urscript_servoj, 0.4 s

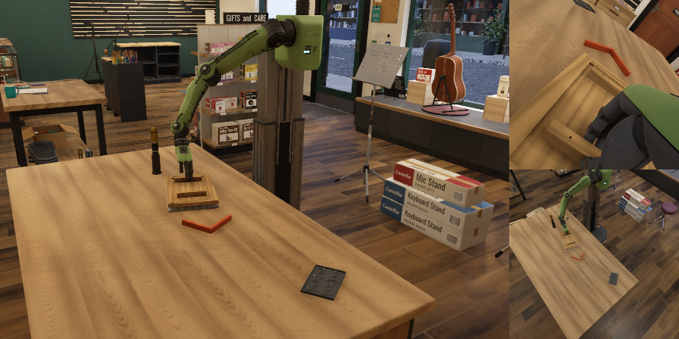R joints -43 50 46 31 62, 99 -614 50, 5 -1 -100, 96 -27 5, 11, tips 15 33 125, 23 60 125, 6 59 126, -10 43 56. Torso joints 864. Base. Camera 1807 -1291 750, -81 48 -34, 51 86 1
servoj([-0.7431, 0.8759, 0.8032, 0.5409, 1.0738])
rq_move(225)
set_thumb([0.015, 0.033, 0.125])
set_index([0.023, 0.060, 0.125])
set_middle([0.006, 0.059, 0.126])
set_ring([-0.010, 0.043, 0.056])
set_torso([0.864])
set_base([0.000, 0.000, 0.0000])

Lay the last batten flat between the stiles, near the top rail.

servoj([-0.7546, 0.8842, 0.8161, 0.5351, 1.0877])
rq_move(255)
set_thumb([0.015, 0.046, 0.121])
set_index([0.023, 0.054, 0.123])
set_middle([0.005, 0.052, 0.122])
set_ring([-0.010, 0.042, 0.056])
set_base([0.000, 0.000, 0.0001])
